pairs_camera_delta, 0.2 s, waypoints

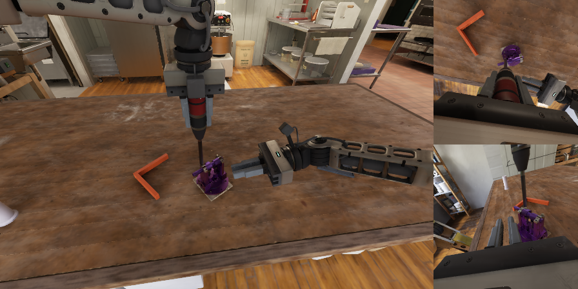R 52 68 448, -97 24 5, -12 -65 75, 12. L -43 -56 406, -1 75 66, 99 -8 10, 37. Base. Camera 470, 0 -76 -65

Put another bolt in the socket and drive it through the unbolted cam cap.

R: position x=+0 y=+0 z=+0 rotation rx=+0.0 ry=-0.4 rz=+0.4 | L: position x=+0 y=+3 z=+2 rotation rx=-0.4 ry=+0.1 rz=+0.1 grip=-37 | base forward=+0 left=+0 turn_left=+0.0
